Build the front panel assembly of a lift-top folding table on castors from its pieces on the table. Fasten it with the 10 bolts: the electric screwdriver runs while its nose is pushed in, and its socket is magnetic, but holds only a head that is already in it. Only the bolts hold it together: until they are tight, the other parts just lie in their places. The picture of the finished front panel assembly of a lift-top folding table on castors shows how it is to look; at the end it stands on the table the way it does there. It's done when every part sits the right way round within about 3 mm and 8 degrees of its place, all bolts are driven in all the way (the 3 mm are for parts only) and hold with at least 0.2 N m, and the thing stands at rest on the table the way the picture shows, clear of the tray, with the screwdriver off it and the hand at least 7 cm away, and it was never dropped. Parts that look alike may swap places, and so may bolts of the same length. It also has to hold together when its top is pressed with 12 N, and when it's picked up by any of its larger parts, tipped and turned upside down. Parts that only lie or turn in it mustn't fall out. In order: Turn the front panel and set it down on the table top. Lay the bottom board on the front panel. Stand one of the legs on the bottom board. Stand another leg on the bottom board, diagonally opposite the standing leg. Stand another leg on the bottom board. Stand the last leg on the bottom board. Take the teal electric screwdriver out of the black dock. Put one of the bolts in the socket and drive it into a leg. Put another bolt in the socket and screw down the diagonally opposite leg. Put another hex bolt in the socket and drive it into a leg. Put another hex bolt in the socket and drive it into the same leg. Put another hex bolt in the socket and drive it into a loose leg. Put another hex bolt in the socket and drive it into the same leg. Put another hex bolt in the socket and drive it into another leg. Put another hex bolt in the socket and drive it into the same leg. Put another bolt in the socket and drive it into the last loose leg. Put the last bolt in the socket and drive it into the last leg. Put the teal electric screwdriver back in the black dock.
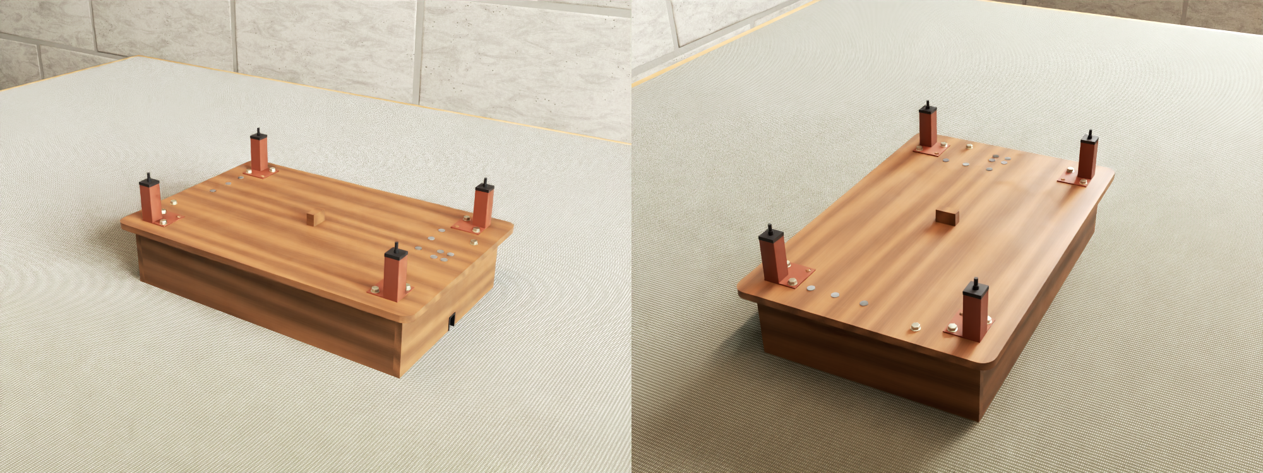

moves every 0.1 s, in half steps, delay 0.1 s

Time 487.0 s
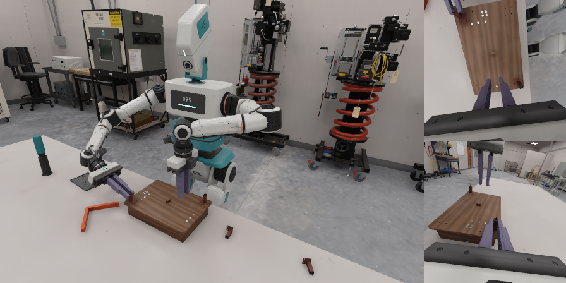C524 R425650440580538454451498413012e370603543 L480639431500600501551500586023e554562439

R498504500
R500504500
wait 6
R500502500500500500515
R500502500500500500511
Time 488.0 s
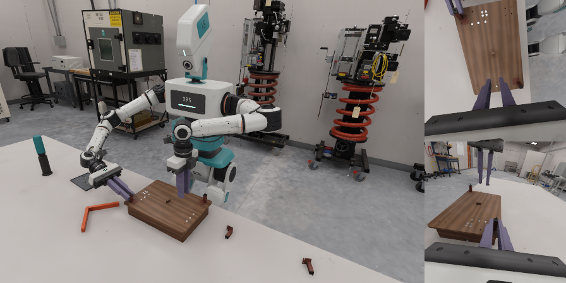C524 R424651440580538454451498413012e370603543 L480639431500600501551500586023e554562439

hold
hold
hold
hold
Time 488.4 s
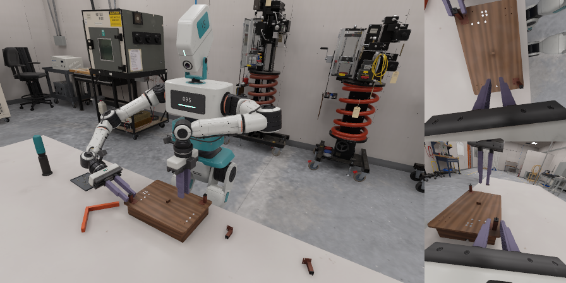C524 R425652440580538454451498413027e370603543 L480639431500600501551500586023e554562439

hold
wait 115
R500496500
R498492502
R494482502
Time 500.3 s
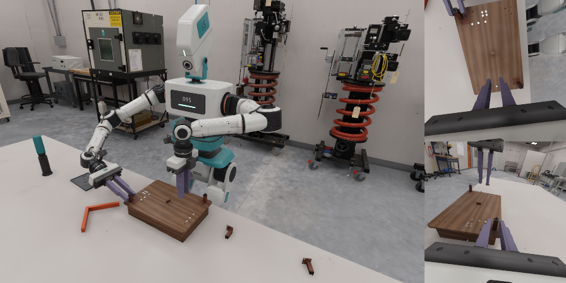C524 R425651440580538454451498413023e370603543 L480639431500600501551500586023e554562439

R490470505
R483466509502500506500
R471468512507500511500
R455476518514500521500
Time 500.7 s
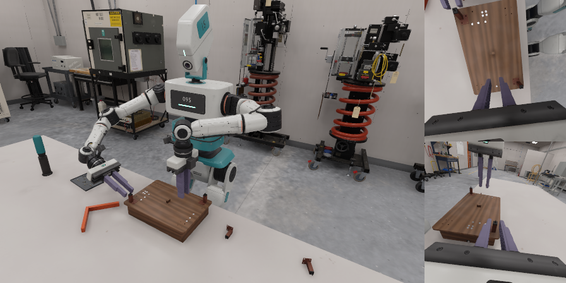C524 R422646441579540454451498413023e367600545 L480639431500600501551500586023e554562439

R438490525519498533500e476426504
R420502533526498542500
R409510540530500550500
R403514544530500554500
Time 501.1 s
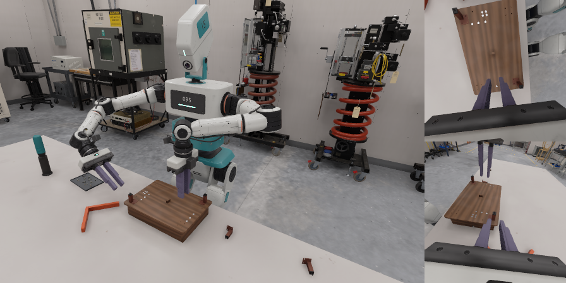C524 R409643447568562461451499413023e362585546 L480639431500600501551500586023e554562439

R401512544533500556500
R399510542533500556500
R399506540533500556500
R407504538528500552500e516450471
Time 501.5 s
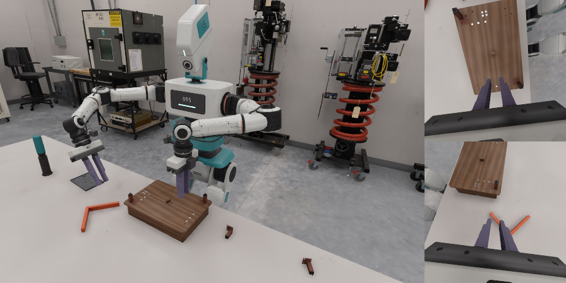C524 R388645456536591479451500413023e362571544 L480639431500600501551500586023e554562439

R420502533524500544500
R440502525519500533500
R461502515514500521500
R481502508507500511500
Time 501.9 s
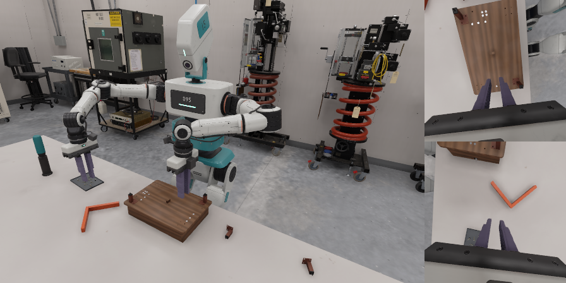C524 R370646464505600497451500413023e365563539 L480639431500600501551500586023e554562439

hold
hold
hold
hold
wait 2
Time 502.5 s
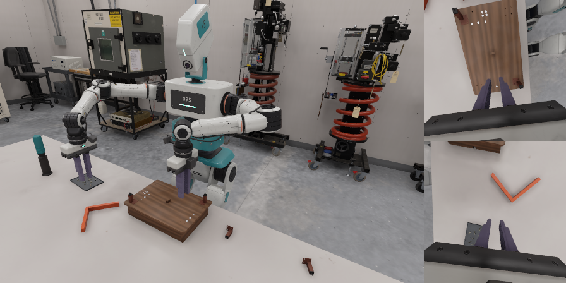C524 R368646465500600500451500413023e365562538 L480639431500600501551500586023e554562439

R502500498 L502500500 B500500503
R505500494500498500500 L508500499500498500500 B500500509
R513500485500496500500 L516500499500496500500 B500500516
R518500478500494500500 L522500498500496500500 B500500523
R520500476500494500500 L526500498500494500500 B500500530
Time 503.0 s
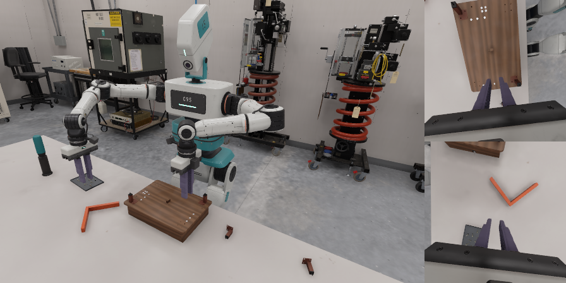C524 R373646458500600500456500410023e368562529 L486639430500600501547500588023e562562443

R520500476500494500500 L526500498500494500500 B500500536
R520500478500494500500 L524500500500494500500 B500500541
R520500480 L524500502500494500500 B500500547
R520500480500496500500 L522500502500496500500 B500500553
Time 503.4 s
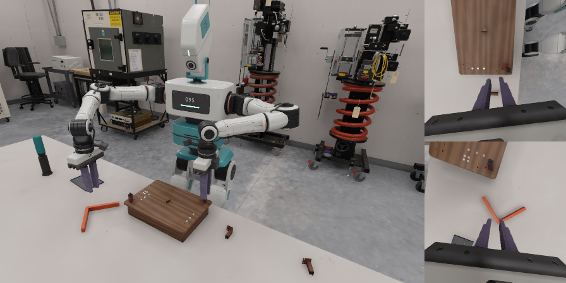C524 R390646440500600500470500404023e376563509 L506639431499600500532500595023e581563455

R523498482500494500500 L522500504500496500500 B500500558
R521498484500494500500 L522500504500496500500 B500500562
R519500488 L520500504500496500500 B500500566
R519502490498496500500 L517500507500496500500 B500500570
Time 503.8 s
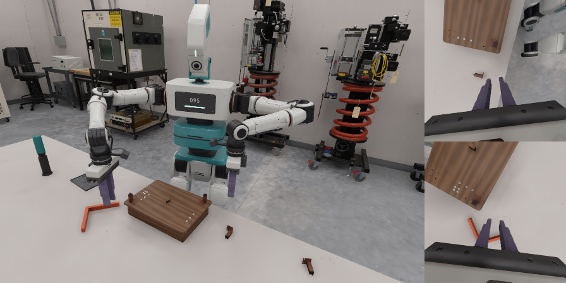C524 R413646423501600501489501401023e387564491 L529639436499600500514500599023e597563470

R519500490498496500500 L515500507500496498500 B500500574
R517500491500496500500 L513500507502496498500 B500500577
R516500495 L513500507502496500500 B500500579
R514500497498498500500 L510500505 B500500581
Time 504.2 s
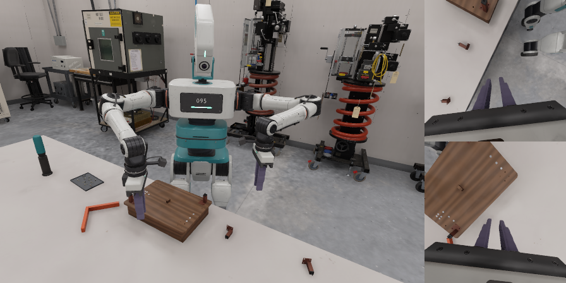C524 R449646407501600501514501401023e408564468 L558639449500600500488500599023e615563498

R512498497498498500500 L506500505500498500500 B500500583
R508498497 L504500506 B500500584
R506500500500498500500 L504500504 B500500584
B500500583
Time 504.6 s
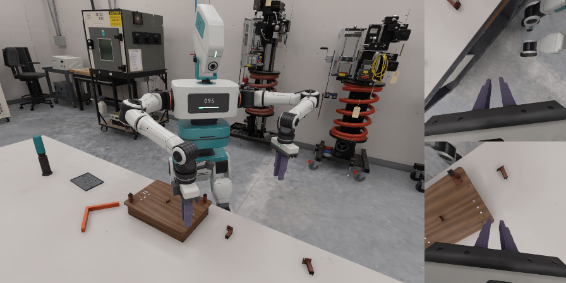C524 R490646401500600501540500408023e435565449 L584639470499600500462499593023e626564533

B500500583
R498500500 L498500498 B500500582
R496500498 L498500498 B500500580
R492500497498502500500 L498500494 B500500577
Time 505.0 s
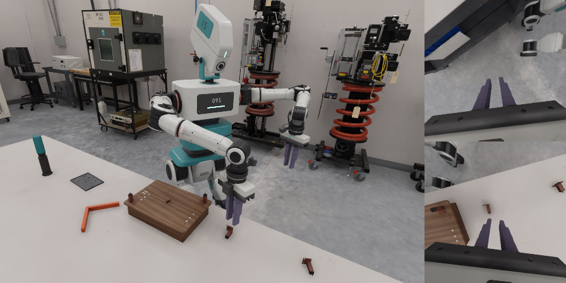C524 R530646406500600501562501422023e464565438 L603639497499600500440499580023e628564567

R490498497 L495500492500502500500 B500500574
R488498495500502500500 L495500490 B500500571
R487500493 L495498488500502500500 B500500567
R485500493500504498500 L497498486500504500500 B500500563
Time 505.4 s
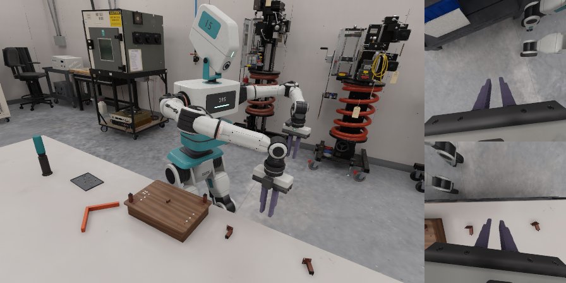C524 R561646417499600500578501437023e490564434 L613639522499600500424499565023e621564596

R483500491500504498500 L497500486 B500500559
R481500490500504500500 L497500484500504500500 B500500554
R481502488500504500500 L496500480500504500500 B500500548
R479502486500504500500 L498500478500504500500 B500500542
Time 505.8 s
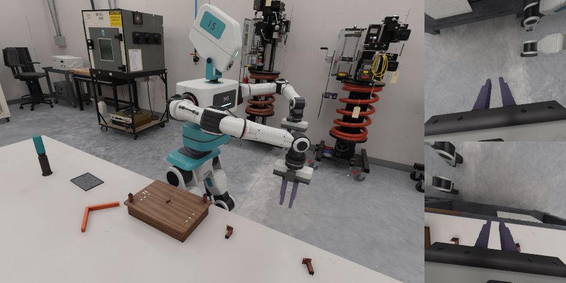C524 R584646431500600500587500451023e511564433 L617639543499600500414499551023e611563619

R478500482500506500500 L498500478500506500500 B500500536
R478500482500506500500e481490490 L498500478500506500500 B500500530
R476500482500506500500 L498500478500506500500e506492477 B500500524
R476498482500506500500 L498500476500506500500 B500500518
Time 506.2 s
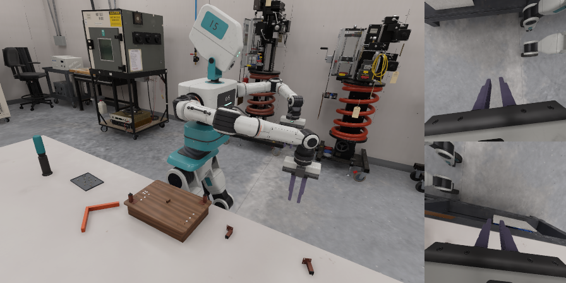C524 R592646437500600500590500457023e519562433 L617639551499600500411499545023e606563626

R476500480 L500500474500504498500 B500500511
R476502480502504500500 L500502474500506498500
R476500480500506500500 L500500474500506500500
R481500486500506500500 L498500480500504500500
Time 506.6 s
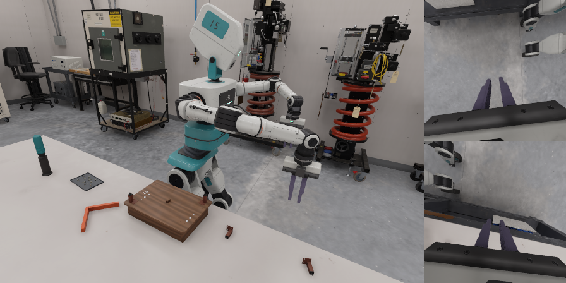C524 R590646436500600500590500457023e517561431 L617639550500600499411500546023e605562624

R489500493 L499500490
hold
R498500498 L500500498
hold
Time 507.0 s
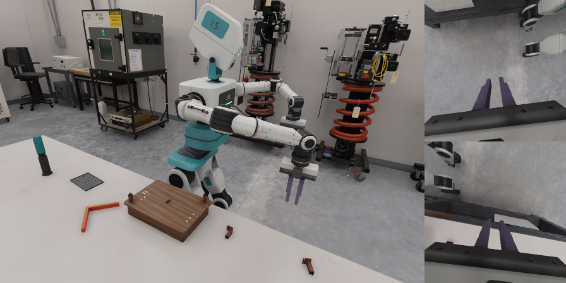C524 R587646434500600500589500454023e514561429 L617639547500600499412500548023e606562621

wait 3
R500500500
hold
B502500500
B510500499
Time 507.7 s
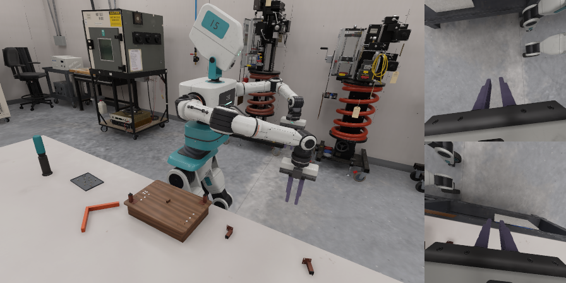C524 R587646434500600500589500454023e514561429 L617639547500600499412500548023e606562621

R498500498 L502500496 B522500497
R498502494500502500500 L503502492 B534500495
R497504492 L501504492500502500500 B544500494
R496502494 L500502494 B552500493
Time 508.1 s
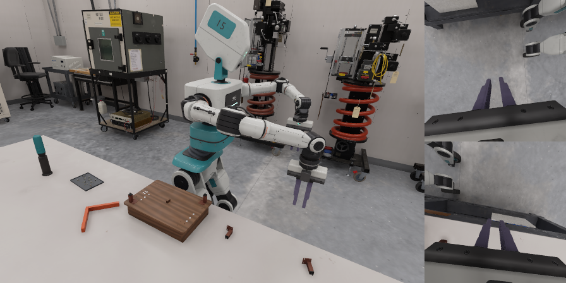C524 R595646427500600500588500453023e520561424 L627639539500600499413500549023e614562615

R496502496 B558499492
R498502496 L502500494 B562499491
R498502496 B564499491
R498500500500502500500 B564500491
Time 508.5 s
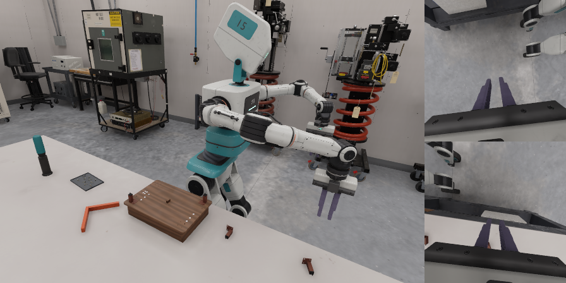C524 R616646409500600500587500450023e543561408 L652639520500600499415500552023e645562595

B561500492
L500500502 B556500493
B549499493
R502498502500498500500 B540499494
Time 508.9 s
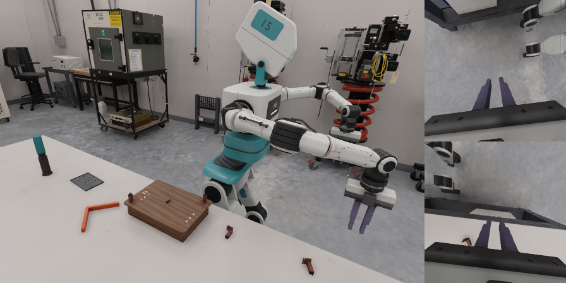C524 R635646395500600500585500447023e562561395 L674639505500600499416500554023e668562580

L498498504 B529500496
R504498506 L499498508500500500500 B517500498
R505498508 L501498510
R504498506500498500500 L498498506500498500500
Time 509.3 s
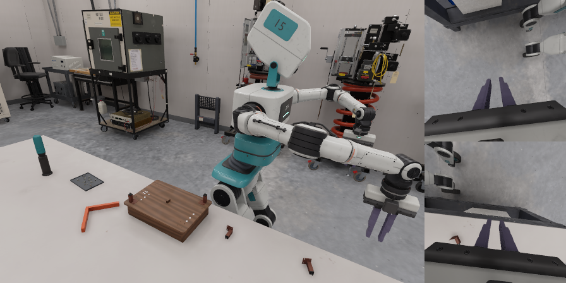C524 R643646390500600500585500447023e569561391 L681639500499600499416500555023e675562575

L498498504
R504500502
hold
hold
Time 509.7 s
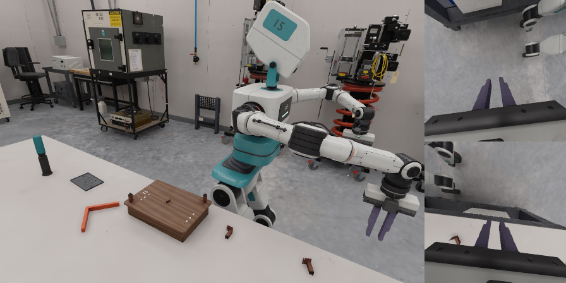C524 R643646391500600500585500448023e570561391 L681639501499600499416500554023e675562576

hold
hold
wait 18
R496502498502506500500
R490504499504514500500
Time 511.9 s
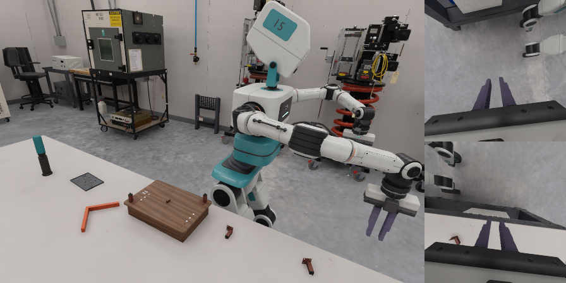C524 R643646391500600500585500448023e570561391 L681639501500600499416500554023e675562576

R480508496508528501500
R469510490510540501500
R463512489512552503500
R457512489516560505515
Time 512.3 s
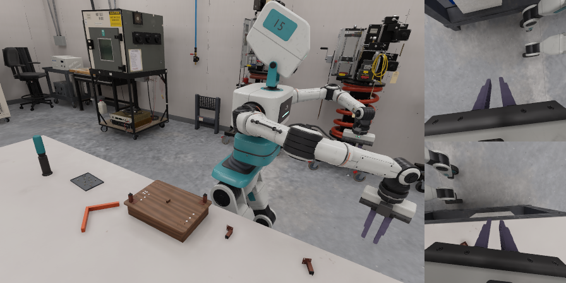C524 R637648389500600508566506425023e564563388 L681639501500600499416500554023e675562576

R455512488517564507500
R457512487517564507500
R457514489517564509500
R457516487519562512500e465506491
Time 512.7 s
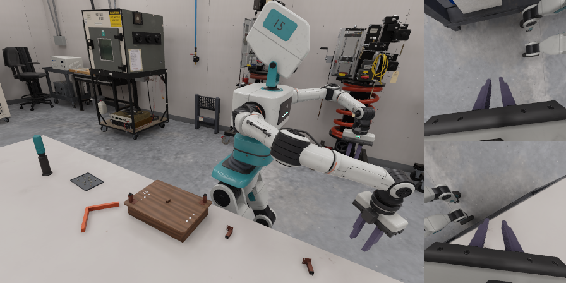C524 R628650387502598519528518406038e556565386 L681639501499600499416500554023e675562576

R457516487519562514500 Le500500500
R457514487517562517500e469508494
R453514488518560519500
R457506487518560519500
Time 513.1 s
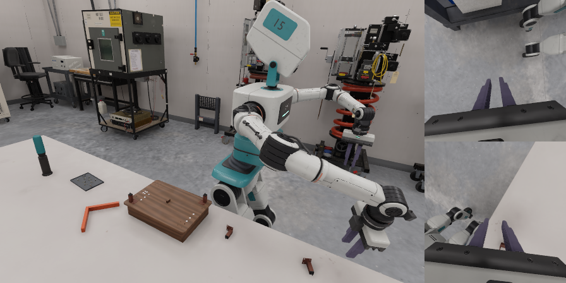C524 R619654385503595532480532407038e549568384 L681639501499600500416500554023e675562576

R451514490518560523500
R455512488518558525500
R455514488518558525500
R455514488518558527500
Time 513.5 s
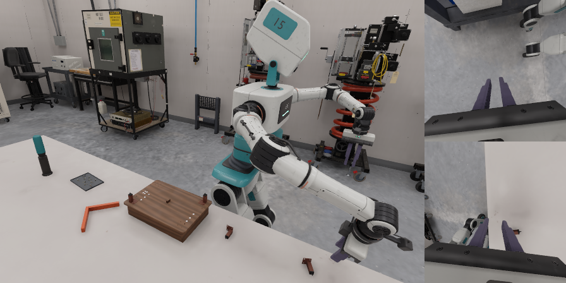C524 R608656382504590543436536432038e543569383 L681639501499600499416500554023e675562576

R455514488520556528500
R455514490521554530500
R457514487519552533500
R457512487519552535500
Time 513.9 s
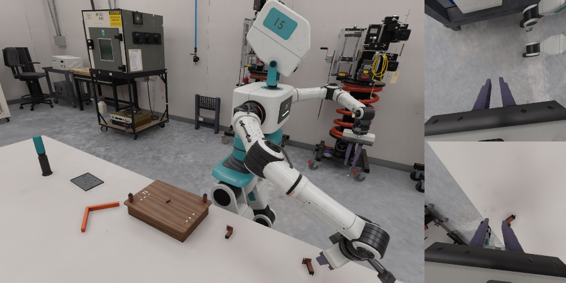C524 R599659380506584554408525471038e539573383 L681639501500600499416500554023e675562576

R461510489519546533500
R467508491514538527500
R477506494510528521500
R486504495507516513500
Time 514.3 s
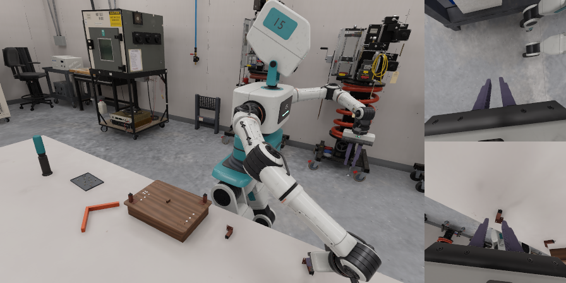C524 R591661377507578562400505505038e539576383 L681639501500600499416500554023e675562576

R494502497504508506500
hold
hold
hold
hold
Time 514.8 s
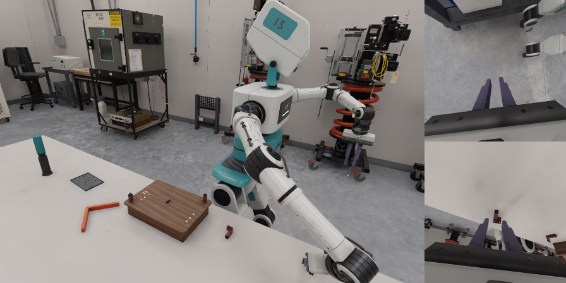C524 R590661377508576564401501511038e540577384 L681639501500600499416500554023e675562576

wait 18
R500504502500500500486
R500510506
R501520510500498500500
R501530512
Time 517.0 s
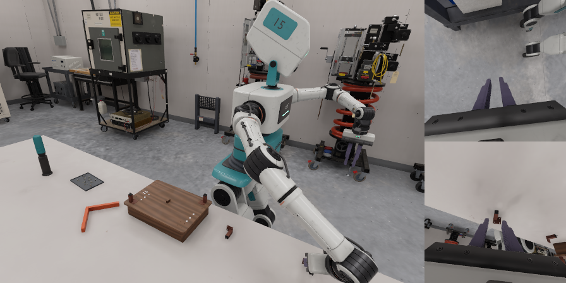C524 R590662377508576564401501511028e540577384 L681639501500600499416500554023e675562576

R501530512
R501524510
R502518506
R500516504
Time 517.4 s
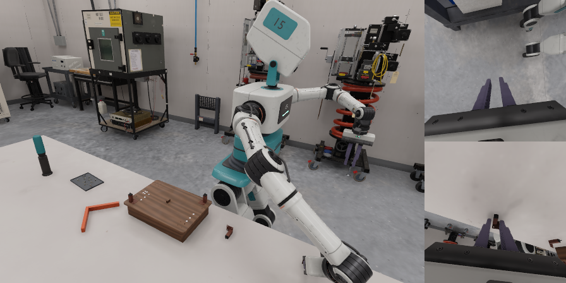C524 R590668380507576564401501510024e541580384 L681639501500600499416500554023e675562576

R500512504
R500506504
R500504502
hold
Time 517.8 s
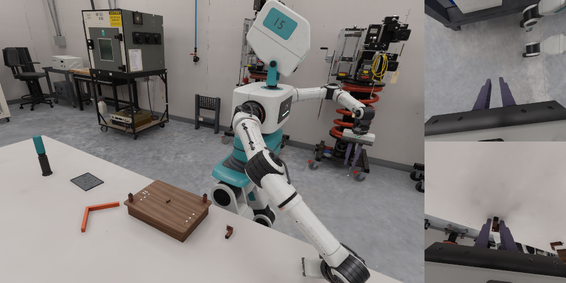C524 R590671381507576564401501510024e541581384 L681639501500600499416500554023e675562576

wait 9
R500504502500500500476
hold
hold
hold
hold
hold
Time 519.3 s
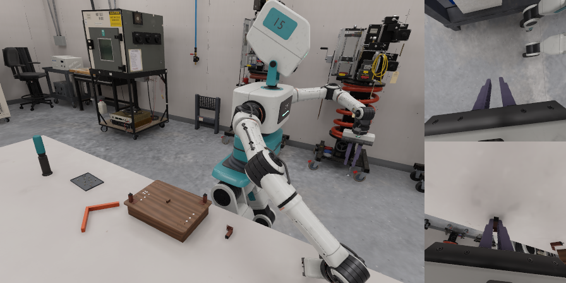C524 R590671381507576564401501510012e541581384 L681639501500600499416500554023e675562576

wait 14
R500498502
R500488504
R500470502
R500452500
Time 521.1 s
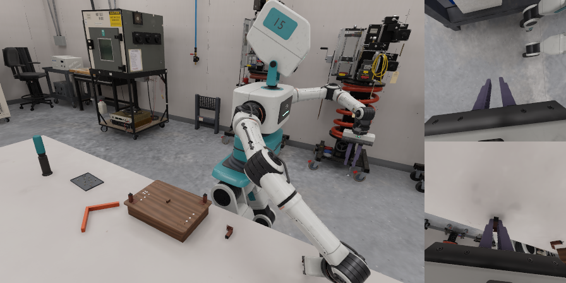C524 R590669381507576564401501510012e540580384 L681639501499600500416500554023e675562576

R502434500
R502420502
R502410502
R502408500
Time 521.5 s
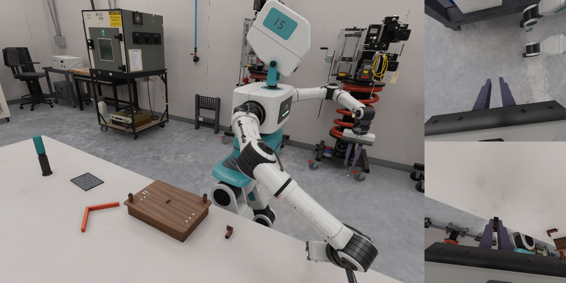C524 R590654381507577564401501510012e534574383 L681639501499600499416500554023e675562576

R500416498
R498430498e492474501
R500452498
R500470500
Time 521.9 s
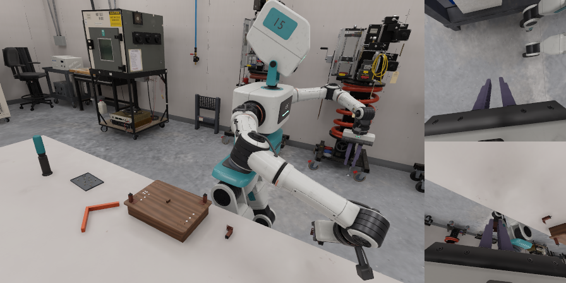C524 R590636381507577564401501510012e529566383 L681639501499600499416500554023e675562576

hold
R500496500
R500500500
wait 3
R502500500500498500500 L500500502 B500500504
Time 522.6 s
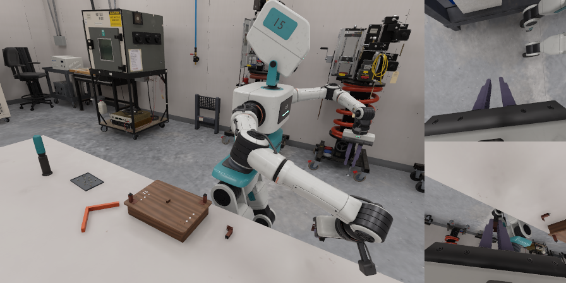C524 R590634381507576564401501510012e529566384 L681639501500600499416500554023e675562576

R512500503 L501500510500498500500 B500500514
R527500508500494502500 L504500524500494500500 B500500522
R527500510498494502500 L504500526500494500500 B500500520
R508500501 L501502508
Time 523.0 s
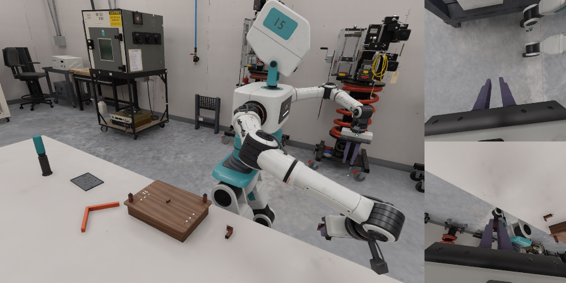C524 R598634383503576565400500504012e537566382 L682639508500600500413500549023e673562583

R481500492500504498500 L497500484500504500500
R471502488502506498500 L496498474500506500500
R481500493 L499500482500504500500
R494498500500502500500 L501502492
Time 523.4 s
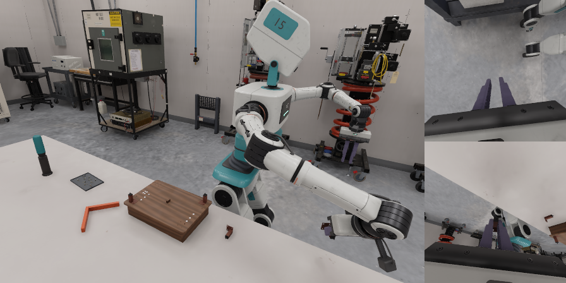C524 R598634383503576564400501504012e537566382 L681639509500600499413500549023e672562584

hold
hold
hold
hold
